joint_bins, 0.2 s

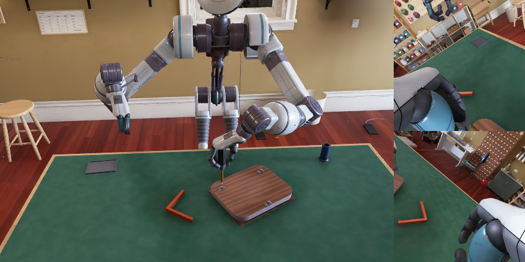R joints 38 49 13 122 58 -95 7, 606 -437 1056, 0 1 -100, 98 22 1, 3, tips 24 42 133, 27 75 135, 9 55 93. L joints 75 25 -49 94 78 -81 -35, 700 -33 944, -2 -2 -100, -4 100 -2, 22, tips 25 -39 153, 34 -81 154, 9 -81 154. Torso joints 476. Base. Camera 1793 -144 1795, -85 0 -53, 2 100 -3

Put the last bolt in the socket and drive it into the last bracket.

128 128 128 128 128 128 128 4 128 128 128 128 128 128 128 128 128 128 128 127 126 129 128 124 15 128 128 128 128 128 128 128 128 128 128 128 128 128
